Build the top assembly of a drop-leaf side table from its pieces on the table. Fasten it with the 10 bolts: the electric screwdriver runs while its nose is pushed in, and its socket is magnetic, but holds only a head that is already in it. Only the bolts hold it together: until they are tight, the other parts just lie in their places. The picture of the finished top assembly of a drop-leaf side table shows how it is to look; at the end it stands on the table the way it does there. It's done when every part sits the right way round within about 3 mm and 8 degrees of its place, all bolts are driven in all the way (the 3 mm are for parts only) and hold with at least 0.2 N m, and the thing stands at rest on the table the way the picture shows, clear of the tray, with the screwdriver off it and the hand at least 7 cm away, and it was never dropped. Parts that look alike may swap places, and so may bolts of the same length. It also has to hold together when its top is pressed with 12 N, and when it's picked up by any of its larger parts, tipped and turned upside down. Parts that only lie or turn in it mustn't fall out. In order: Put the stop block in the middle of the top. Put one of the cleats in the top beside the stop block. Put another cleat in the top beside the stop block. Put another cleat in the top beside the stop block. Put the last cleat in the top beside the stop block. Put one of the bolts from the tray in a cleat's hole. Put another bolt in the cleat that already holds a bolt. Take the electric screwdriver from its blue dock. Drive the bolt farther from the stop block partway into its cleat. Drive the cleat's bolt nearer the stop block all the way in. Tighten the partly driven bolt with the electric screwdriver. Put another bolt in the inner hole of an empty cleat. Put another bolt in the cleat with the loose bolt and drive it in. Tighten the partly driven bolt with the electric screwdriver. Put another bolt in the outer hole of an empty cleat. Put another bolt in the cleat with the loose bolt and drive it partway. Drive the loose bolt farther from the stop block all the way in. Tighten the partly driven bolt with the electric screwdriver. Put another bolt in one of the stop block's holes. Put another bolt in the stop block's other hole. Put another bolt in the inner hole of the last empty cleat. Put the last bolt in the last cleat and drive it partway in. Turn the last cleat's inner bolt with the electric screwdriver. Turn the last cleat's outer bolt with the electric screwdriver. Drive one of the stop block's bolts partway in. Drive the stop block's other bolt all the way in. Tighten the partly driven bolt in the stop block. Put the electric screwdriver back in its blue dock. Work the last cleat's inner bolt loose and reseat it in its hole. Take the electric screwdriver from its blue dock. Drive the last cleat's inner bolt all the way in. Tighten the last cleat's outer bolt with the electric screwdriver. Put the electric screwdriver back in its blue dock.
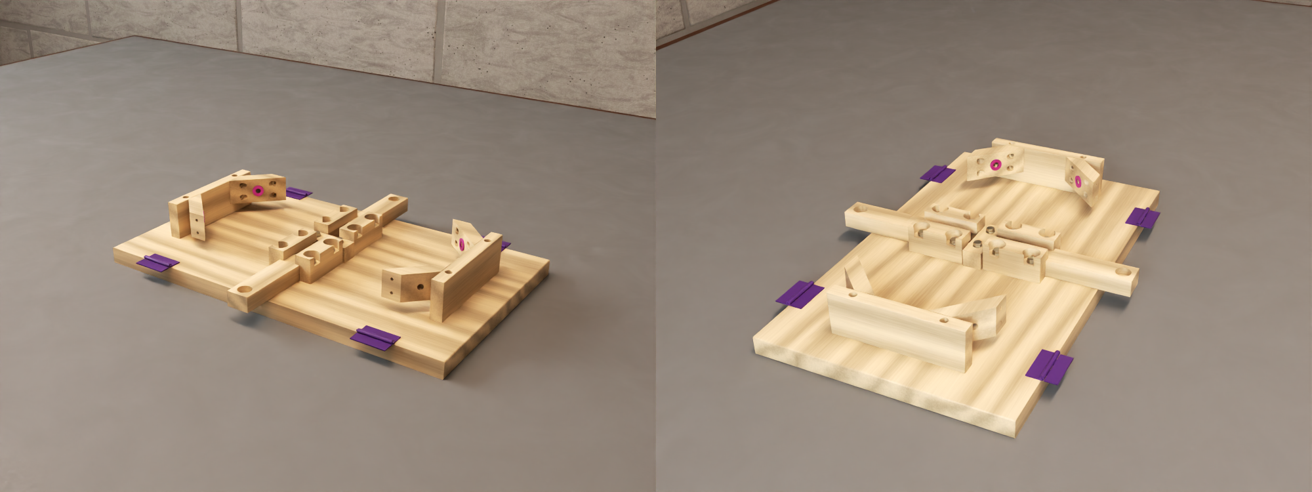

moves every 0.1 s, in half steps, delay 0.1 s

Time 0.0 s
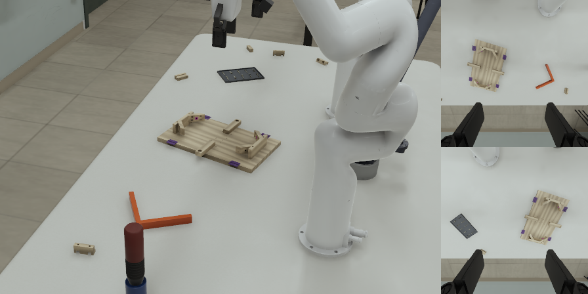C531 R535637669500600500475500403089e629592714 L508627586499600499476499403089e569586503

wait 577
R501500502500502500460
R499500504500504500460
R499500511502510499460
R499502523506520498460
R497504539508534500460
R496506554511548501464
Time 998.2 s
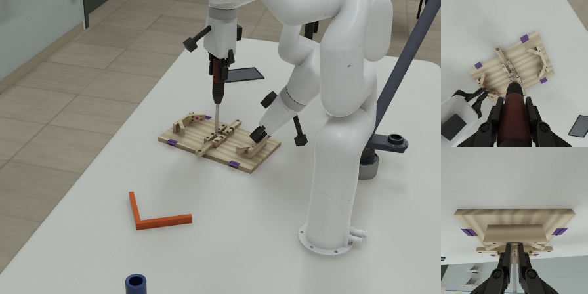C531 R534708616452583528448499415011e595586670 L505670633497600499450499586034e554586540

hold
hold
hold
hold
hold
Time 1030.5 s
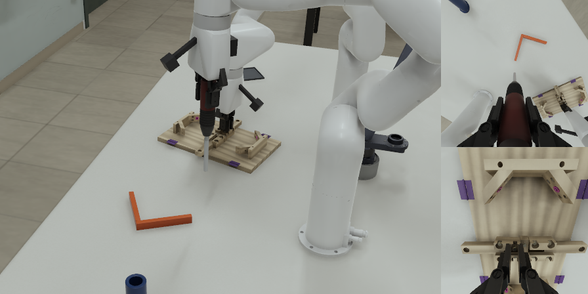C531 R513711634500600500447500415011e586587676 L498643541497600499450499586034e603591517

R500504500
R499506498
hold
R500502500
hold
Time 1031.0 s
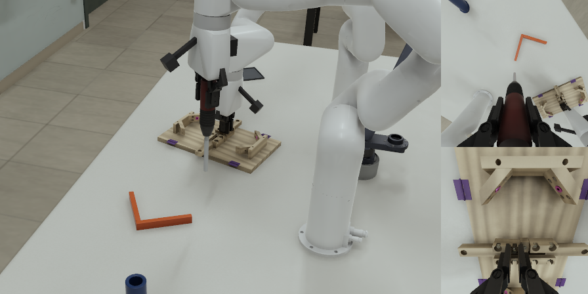C531 R513712634500600500447500415011e585588676 L498643541497600499450499586034e603591517

hold
R498500501
hold
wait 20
R500502500
hold
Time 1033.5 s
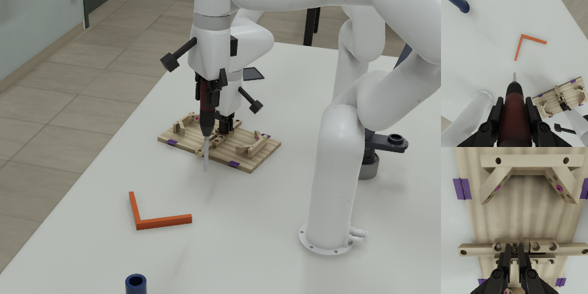C531 R513712634499600500447500415011e585588676 L498643541497600499450499586034e603591517

hold
hold
hold
hold
hold
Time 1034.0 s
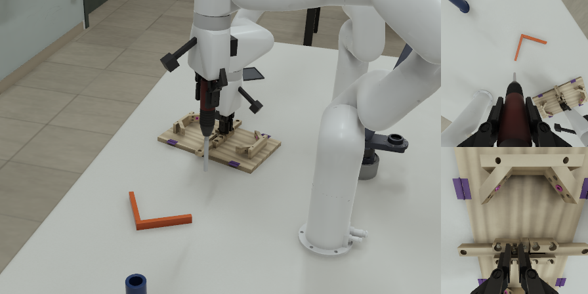C531 R513712634500600500447500415011e585588676 L498643541497600499450499586034e603591517

hold
hold
hold
hold
hold
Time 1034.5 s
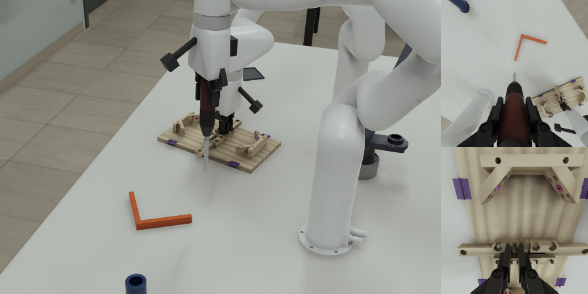C531 R513712634500600500447500415011e585588676 L498643541497600499450499586034e603591517

hold
hold
hold
hold
hold
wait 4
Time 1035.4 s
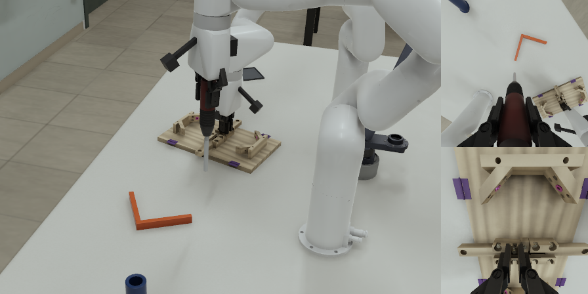C531 R513712634500600500447500415011e585588676 L498643541497600499450499586034e603591517

hold
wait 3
R501504502
hold
hold
hold
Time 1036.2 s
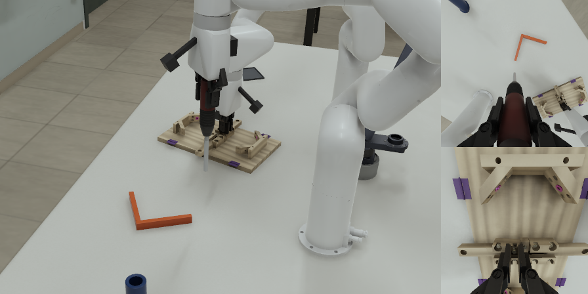C531 R513712634500600500447500415011e585588676 L498643541497600499450499586034e603591517

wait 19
R501504502500500500489
hold
hold
hold
hold
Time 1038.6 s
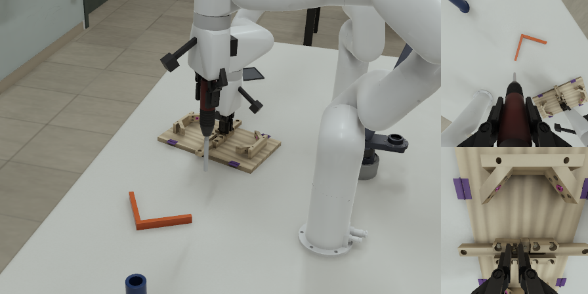C531 R513712634500600500447500415006e585588676 L498643541497600499450499586034e603591517

hold
hold
hold
hold
hold
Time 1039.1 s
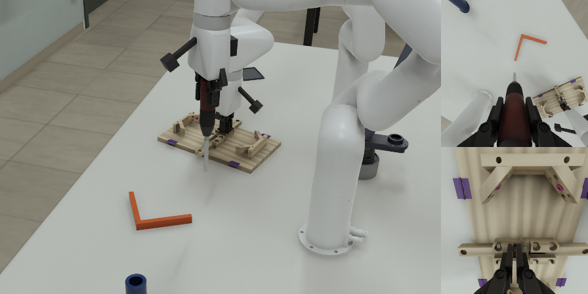C531 R513712634500600500448500415005e585588676 L498643541497600499450499586034e603591517

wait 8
R502502499
hold
hold
R499500498
hold
